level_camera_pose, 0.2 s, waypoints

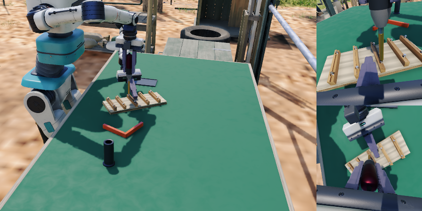R -108 663 1602, 0 100 0, 97 0 -24, 33. L -74 807 1605, 30 45 -84, -94 0 -34, 0. Base. Camera 1598, 3 47 88, 100 -6 0
R473666651500600500597500476033 L481702651530545416406500466000 B500500500

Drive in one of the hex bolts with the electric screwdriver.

R473666650500600500597500476000 L481704652530547417406500465000 B500500499
